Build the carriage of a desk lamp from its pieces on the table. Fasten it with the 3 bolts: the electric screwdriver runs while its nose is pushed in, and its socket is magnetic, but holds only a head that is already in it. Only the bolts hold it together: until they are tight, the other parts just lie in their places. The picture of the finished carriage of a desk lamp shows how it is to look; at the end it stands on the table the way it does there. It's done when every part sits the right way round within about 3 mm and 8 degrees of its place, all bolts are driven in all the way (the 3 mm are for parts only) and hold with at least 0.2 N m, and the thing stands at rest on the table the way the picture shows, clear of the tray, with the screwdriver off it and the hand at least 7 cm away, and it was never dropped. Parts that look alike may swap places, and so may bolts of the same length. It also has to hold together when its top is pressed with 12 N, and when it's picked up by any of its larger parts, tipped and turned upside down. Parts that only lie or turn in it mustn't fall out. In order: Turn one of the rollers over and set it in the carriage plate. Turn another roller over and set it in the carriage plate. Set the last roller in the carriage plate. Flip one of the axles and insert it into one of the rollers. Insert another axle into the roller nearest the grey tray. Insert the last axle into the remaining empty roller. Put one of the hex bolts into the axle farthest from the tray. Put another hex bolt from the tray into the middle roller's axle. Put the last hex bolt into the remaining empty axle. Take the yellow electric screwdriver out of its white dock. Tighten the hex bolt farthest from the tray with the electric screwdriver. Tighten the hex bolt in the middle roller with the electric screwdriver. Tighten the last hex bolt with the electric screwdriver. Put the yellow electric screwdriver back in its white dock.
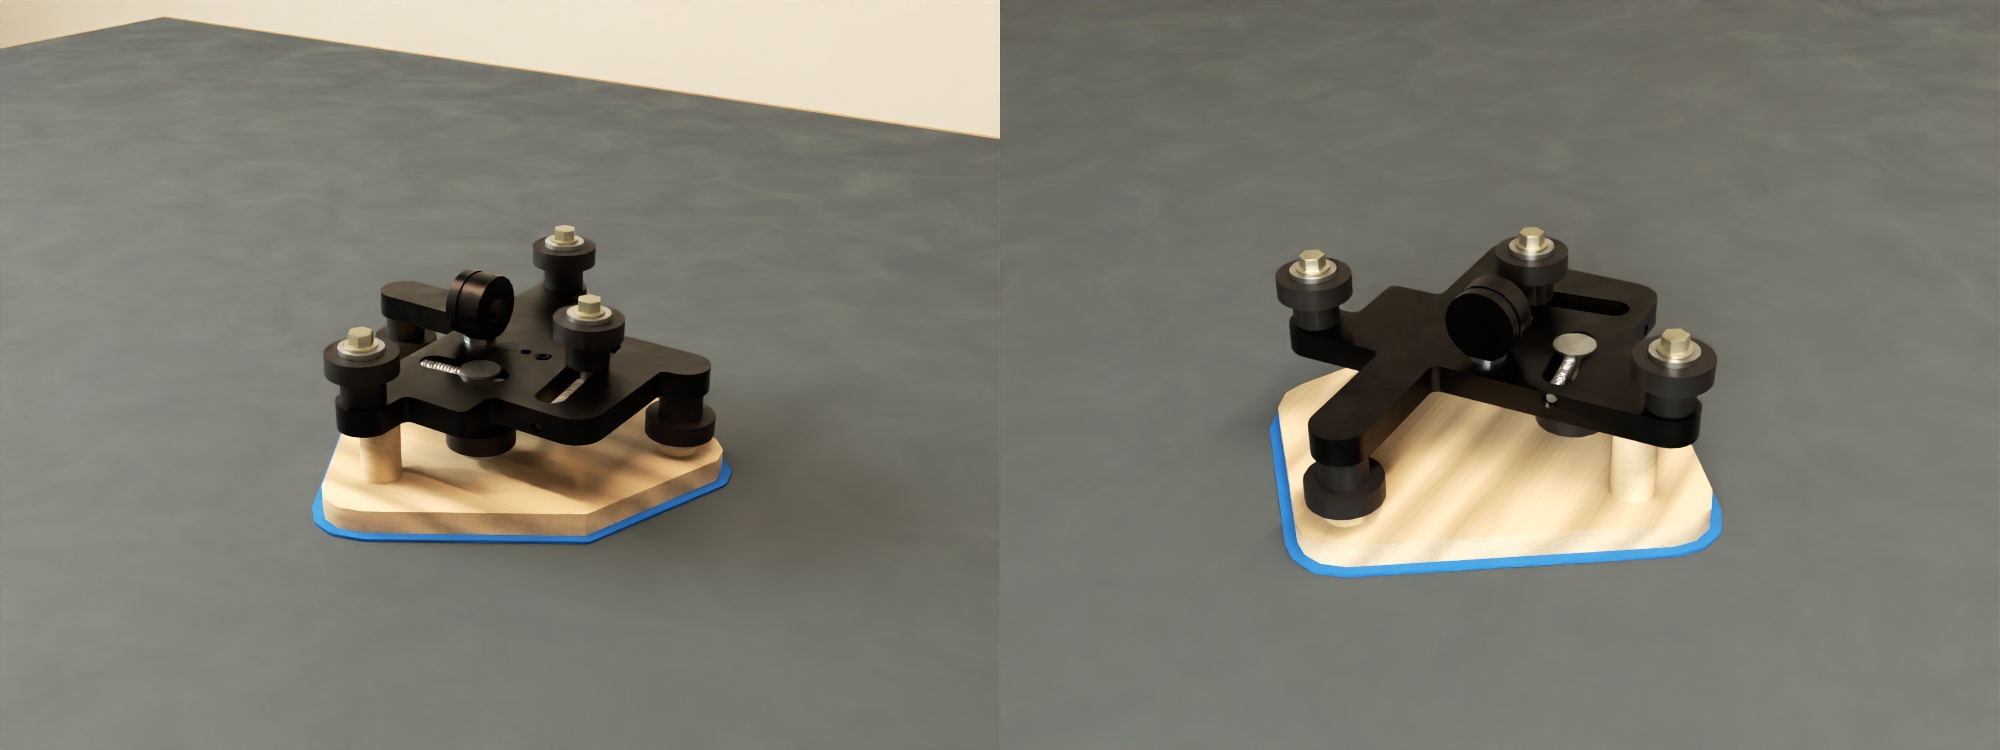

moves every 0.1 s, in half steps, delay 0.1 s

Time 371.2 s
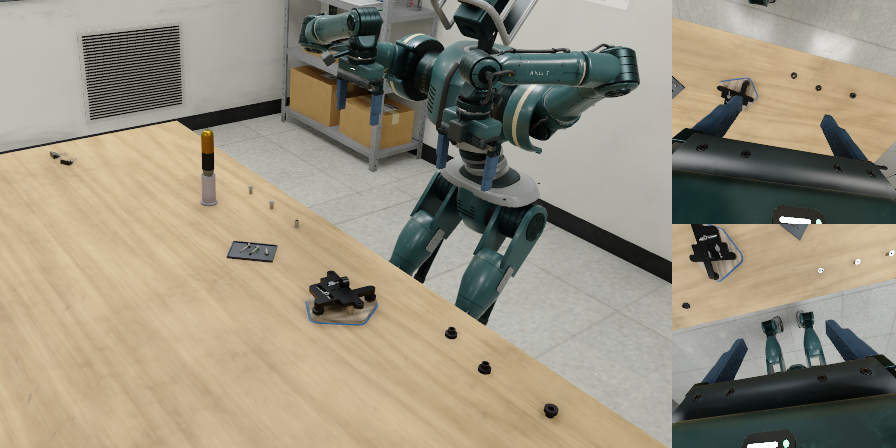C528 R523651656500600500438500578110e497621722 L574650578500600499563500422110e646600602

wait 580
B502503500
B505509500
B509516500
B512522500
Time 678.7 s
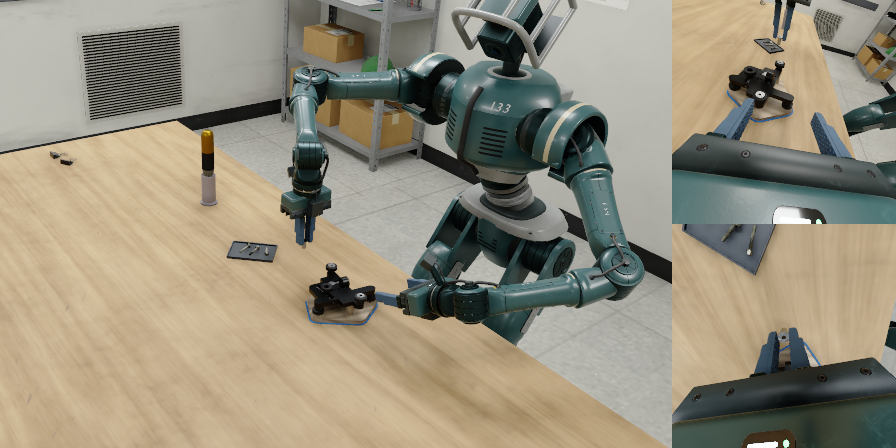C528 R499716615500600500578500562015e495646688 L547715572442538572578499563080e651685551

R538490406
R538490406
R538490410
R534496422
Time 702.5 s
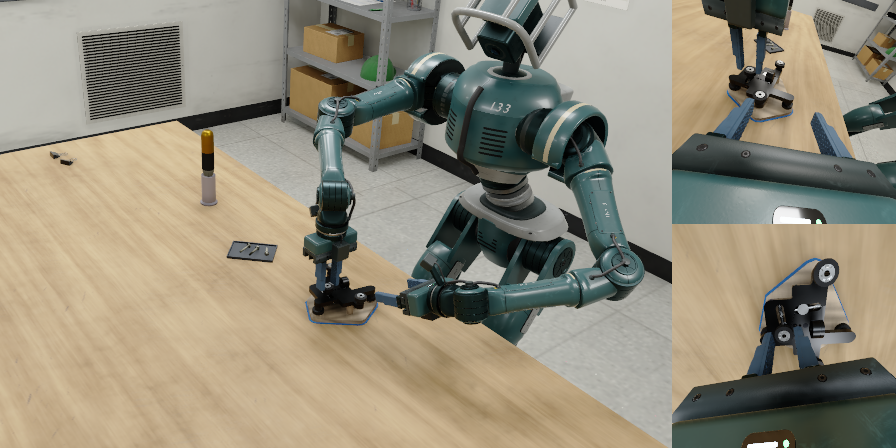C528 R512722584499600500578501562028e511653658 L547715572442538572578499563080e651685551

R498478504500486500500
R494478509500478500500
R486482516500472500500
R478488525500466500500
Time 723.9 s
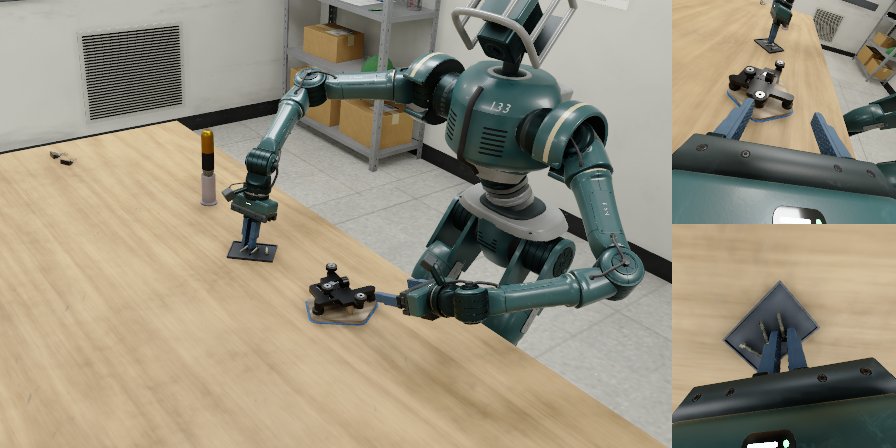C528 R461737645489598483419501558011e495655720 L547715572442538572578499563080e651685551

R502480499503526498500
R507476493504532495500
R513474487504536495500
R521476477506536494500
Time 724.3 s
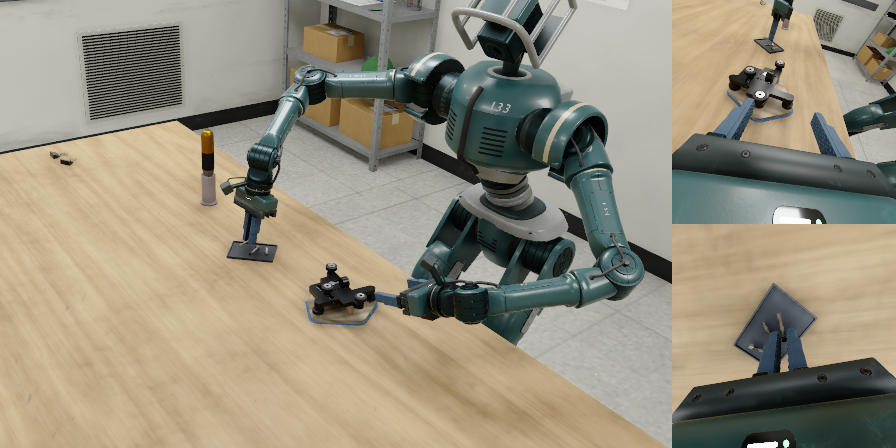C528 R462732645488598487432501573011e494654719 L547715572442538572578499563080e651685551

R530482469508534490500
R538484462509534487500
R542486457508534486500
R545486455507534484500
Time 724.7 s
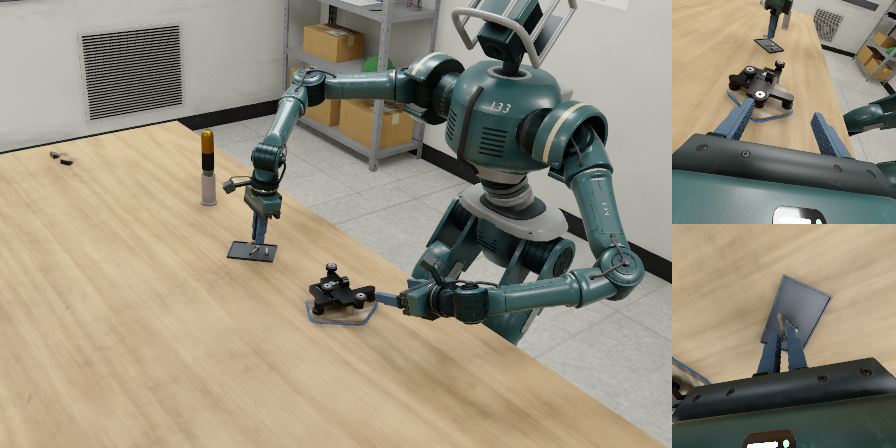C528 R469728638493600495453501588011e493652711 L547715572442538572578499563080e651685551

R545486455507532481500
R545486455506530480500
R545486455505530478500
R547486454505530478500
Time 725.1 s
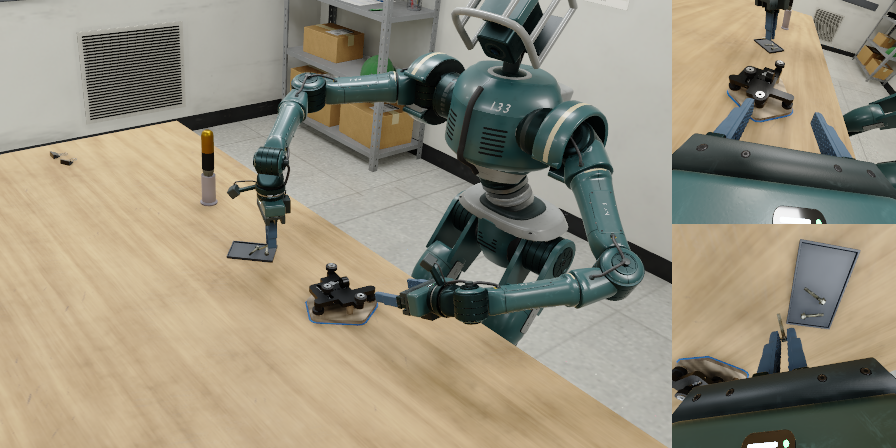C528 R478725628506600500475501597011e494653700 L547715572442538572578499563080e651685551

R545486455504530476500
R545486455501528476500
R543486456500526474500
R545486455500526474500
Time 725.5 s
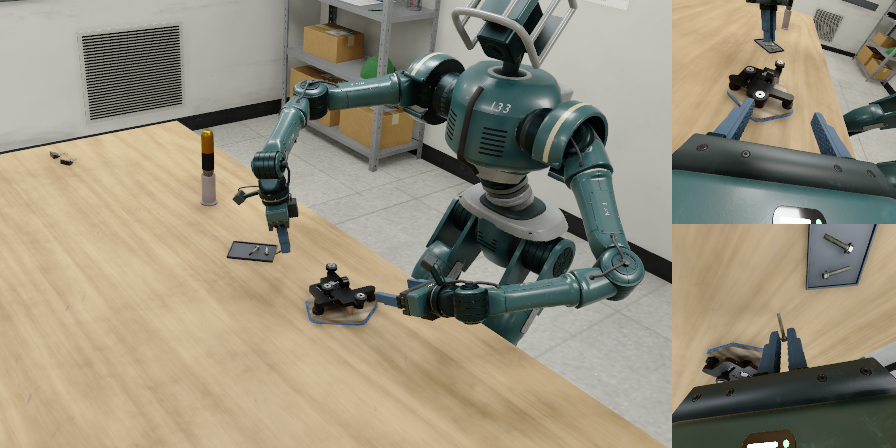C528 R488722619523597499496502600011e495654691 L547715572442538572578499563080e651685551

R545486455499526472500
R545484455496526472500e508508476
R545484455495526473500
R545486455495524473500
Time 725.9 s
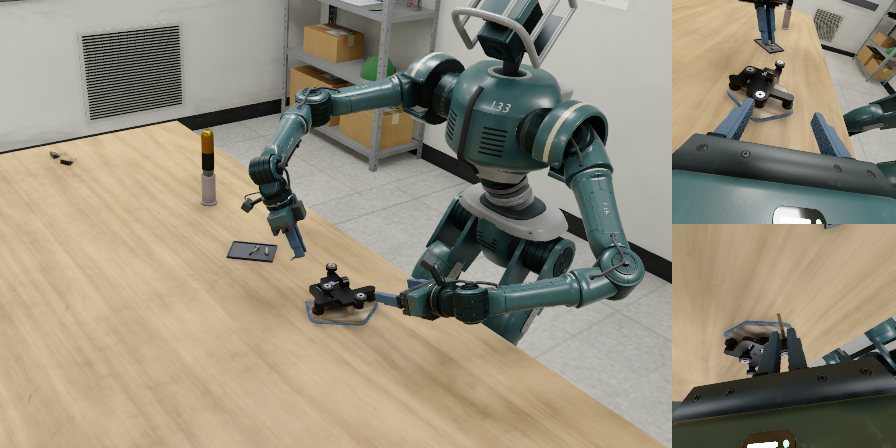C528 R497719609541591492516502599011e497657685 L547715572442538572578500563080e651685551

R545488455494524471500
R543486456491524470500
R543486456489522471500
R542486457488522470500
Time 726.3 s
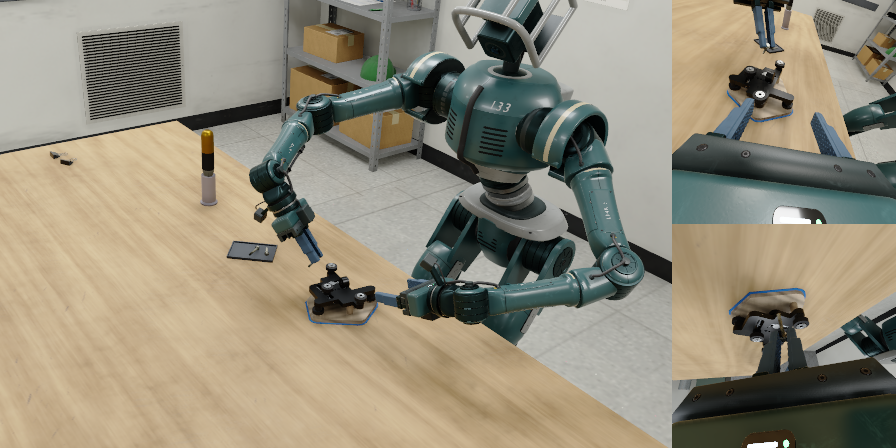C528 R507716600557580479533502594011e499661682 L547715572442538572578499563080e651684551

R543486456486522471500
R543486456485522472500
R543484456485520472500
R543486456485520472500
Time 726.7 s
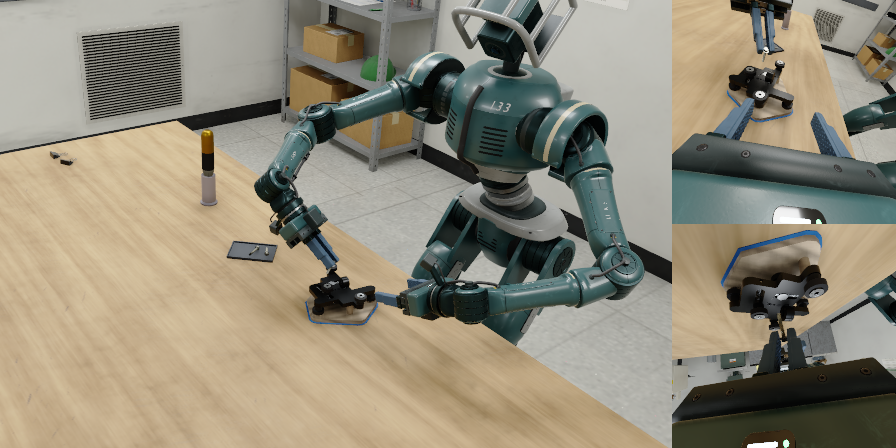C528 R516713591567564462548502588011e500667682 L547715572442538572578499563080e651684551

R545486455483520473500
R546486457481520474500
R541488460481518474500
R535496466483514477500
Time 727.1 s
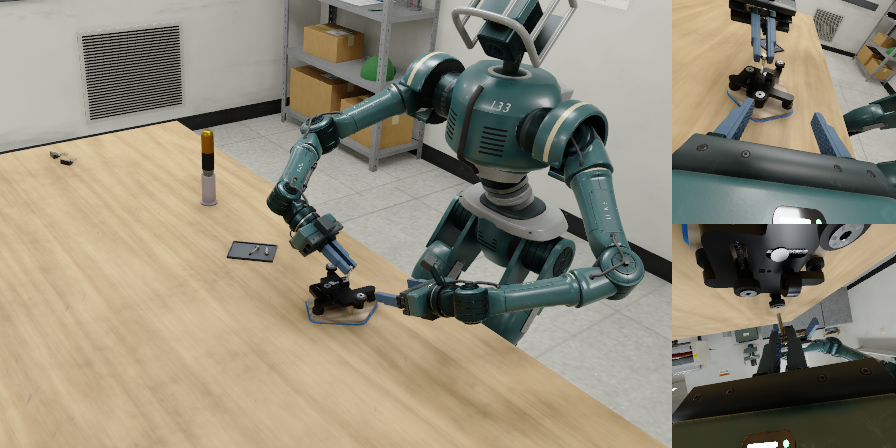C528 R525710581571544446560502580011e503674683 L547715572442538572578499563080e651684551

R528504473487512482500
R517510482492508491500
R509512492495504496500
R502508496
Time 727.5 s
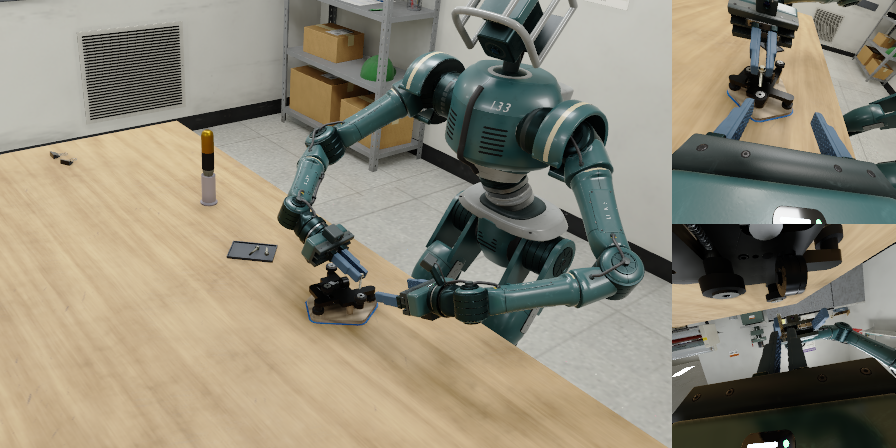C528 R530711576571532437566502575011e506682683 L547715572442538572578499563080e651684551

R502508499
R500504500500500500500
R500506500
hold
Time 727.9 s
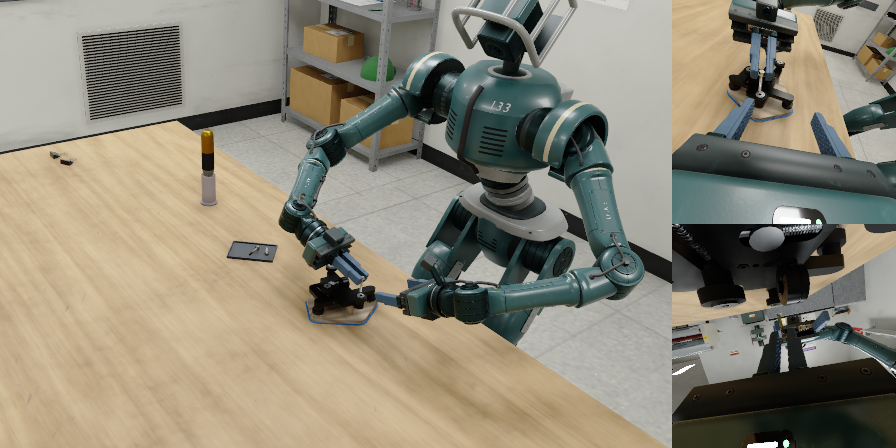C528 R531712576571531437566502575011e507683683 L547715572442538572578499563080e651684551

hold
hold
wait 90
R500500500502500496500
R503502501506500494500
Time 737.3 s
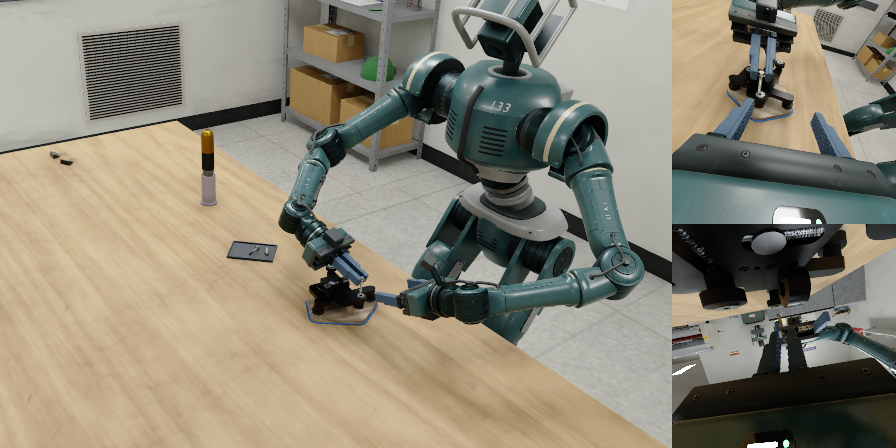C528 R531713576571531437566502575011e507683683 L547715572442538572578499563080e651684551

R503506501
R503508501
R502508499
R500506500
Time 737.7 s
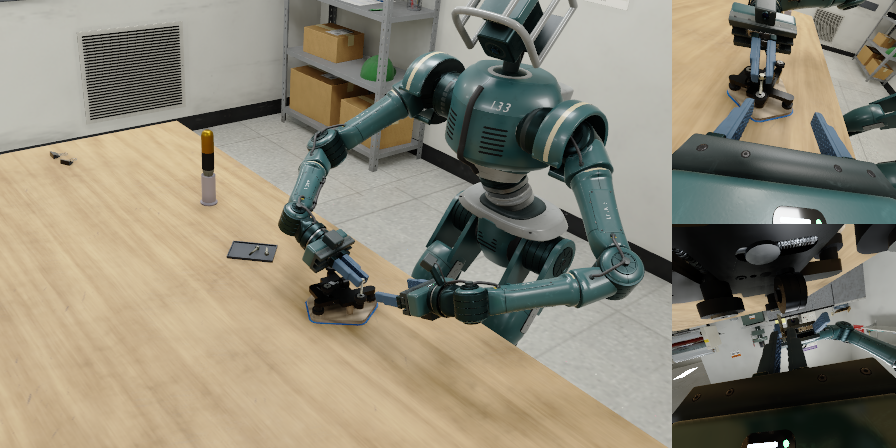C528 R531714576572531438566498575011e508683682 L547715572442538572578499563080e651684551

R500506500
R500508500
R500510500
R500510500
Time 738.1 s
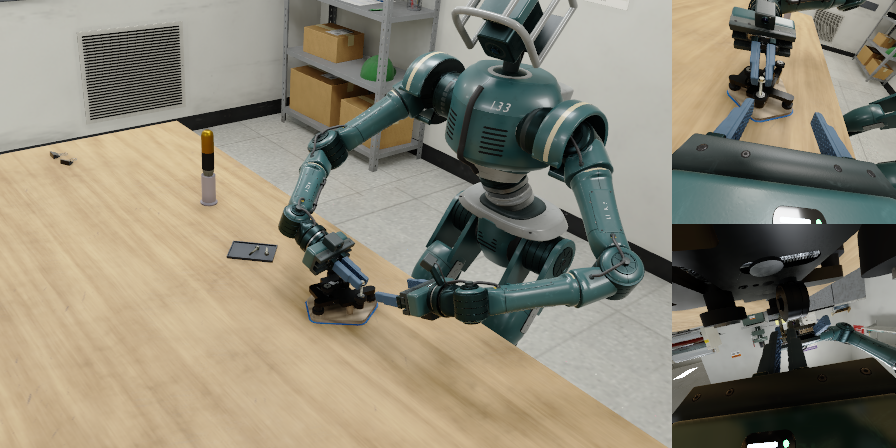C528 R531715576572531437566498575011e508684682 L547715572442538572578499563080e651684551

R500510500
R500510500e499498498
R498510501
R497508499
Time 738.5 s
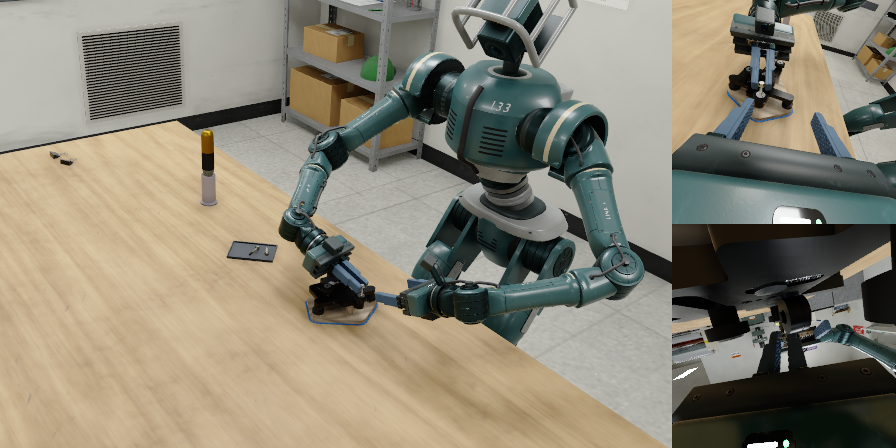C528 R531717576572531438566498575011e508685682 L547715572442538572578499563080e651685551

R500508500
R500508500
R500508500
hold
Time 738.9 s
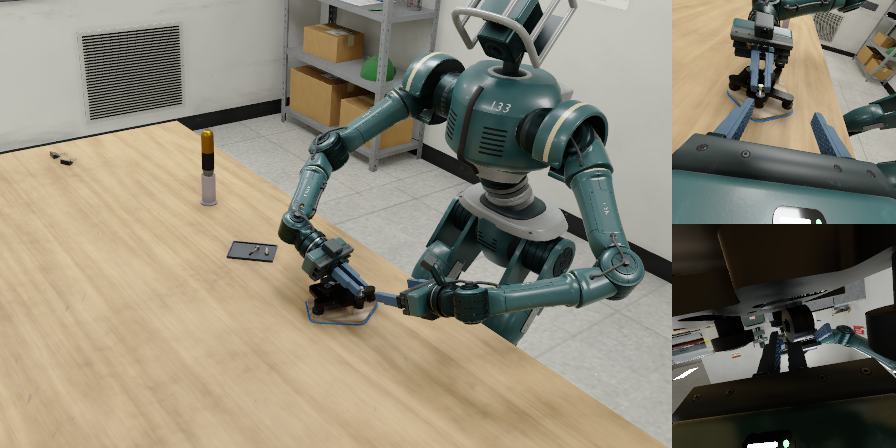C528 R531719576572531438566498575011e509685681 L547715572442538572578499563080e651685551

R500502500
hold
hold
hold
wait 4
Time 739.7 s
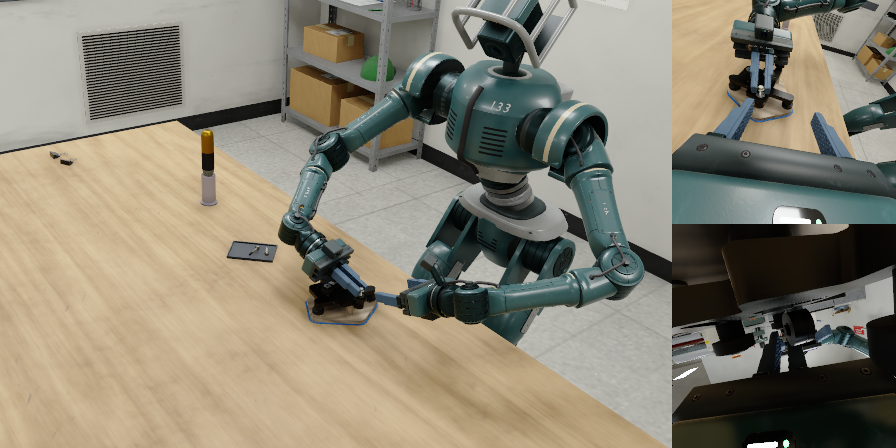C528 R531720576572531437566498575011e509685681 L547715572442538572578499563080e651685551

hold
hold
hold
hold
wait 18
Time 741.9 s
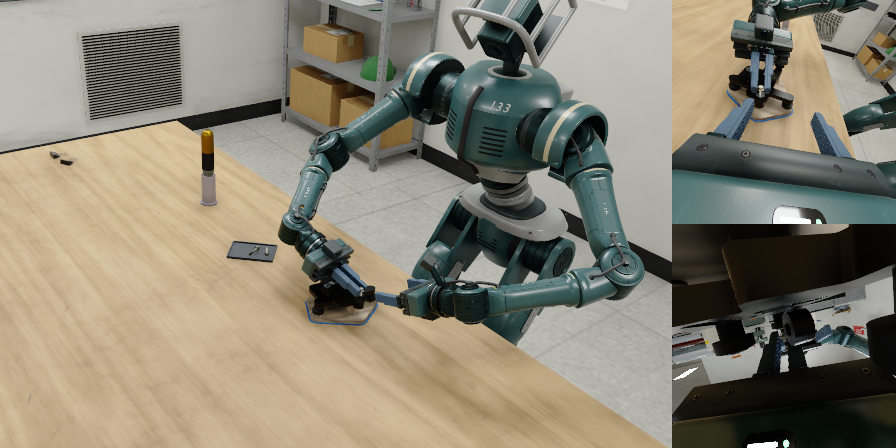C528 R531720576572531437566498575011e509685681 L547715572442538572578499563080e651685551

hold
hold
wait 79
R498496501
hold
